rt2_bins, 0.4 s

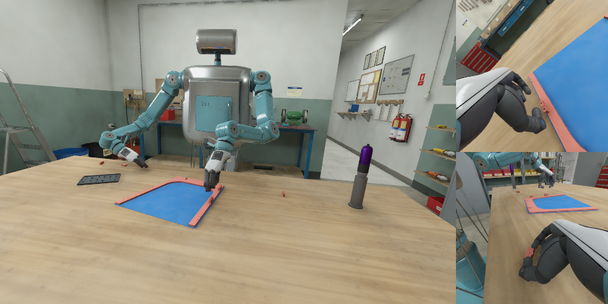R 307 -303 11, -51 45 -73, 65 76 1, 14, tips 18 27 107, 17 65 108, 6 45 63. L 585 117 54, 1 -2 -100, -100 7 -2, 21, tips 17 -21 106, 17 -72 108, 6 -44 74. Base. Camera 1230 280 353, -96 -17 -24, -18 98 4

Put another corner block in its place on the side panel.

0 129 128 130 91 83 134 255 128 128 128 128 128 128 128 128 128 128 128 128 128 128 128 198 128 128 128 128 128 128 128 128 128 128 128 128
